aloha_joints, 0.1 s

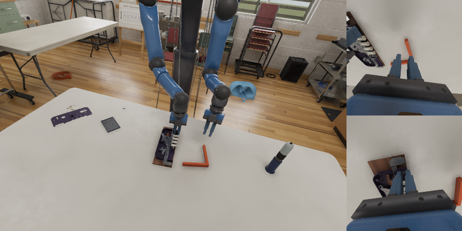R joints -44 20 68 -1 -87 37, 426 118 33, 2 1 -100, -13 99 0, 12. L joints 16 -6 113 9 -89 -25, 456 288 113, 33 -6 -94, 17 99 -1, 20. Torso joints 727. Base. Camera 1112 247 724, -75 -18 -64, -30 95 8
[0.279, -0.105, 1.973, 0.154, -1.557, -0.429, 0.21, -0.773, 0.350, 1.190, -0.013, -1.516, 0.641, 0.12, 0.727, 0.000, 0.000, 0.000]

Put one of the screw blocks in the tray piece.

[0.280, -0.104, 1.973, 0.154, -1.557, -0.429, 0.21, -0.777, 0.352, 1.185, -0.013, -1.513, 0.645, 0.00, 0.726, 0.000, 0.000, 0.000]
